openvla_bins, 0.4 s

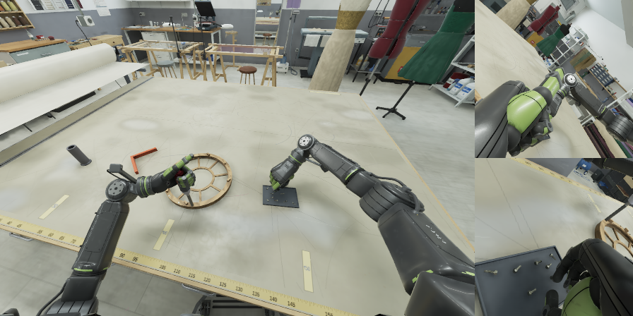R 181 134 684, -6 73 68, -84 33 -44, 3, tips 18 34 106, 18 60 108, 6 44 74, -10 40 66, -21 39 60. L -121 73 478, 93 28 -25, -38 69 -62, 0, tips 65 -95 79, 23 -33 66, 5 -32 67, -11 -31 67, -29 -45 76. Base. Head 0 45. Camera 1366, 0 -70 -71

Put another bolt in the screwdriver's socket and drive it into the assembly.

105 118 121 130 100 98 9 128 128 128 128 128 128 128 128 128 128 128 128 128 128 128 129 128 128 128 128 128 0 128 128 128 128 128 128 128 128 128 128 128 128 128 128 128 128 128 128 128 128
